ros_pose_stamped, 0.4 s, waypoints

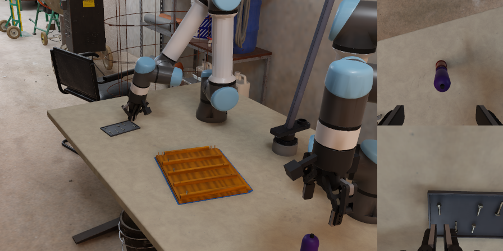R 435 -501 811, 5 -36 -93, 99 12 0, 9. L 543 581 1057, 1 0 -100, -26 -97 0, 85. Camera 1157 989 1547, -51 -75 -43, -83 55 4
right_pose: {position: {x: 0.4350, y: -0.5010, z: 0.8112}, orientation: {x: 0.650, y: 0.737, z: -0.121, w: 0.138}}
right_gripper: {position: 0.0092}
left_pose: {position: {x: 0.5428, y: 0.5807, z: 1.0565}, orientation: {x: -0.992, y: 0.130, z: -0.002, w: 0.001}}
left_gripper: {position: 0.0854}

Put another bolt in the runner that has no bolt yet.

right_pose: {position: {x: 0.4322, y: -0.4785, z: 0.7946}, orientation: {x: 0.629, y: 0.712, z: -0.206, w: 0.236}}
right_gripper: {position: 0.0096}
left_pose: {position: {x: 0.5427, y: 0.5808, z: 1.0565}, orientation: {x: -0.992, y: 0.130, z: 0.000, w: -0.001}}
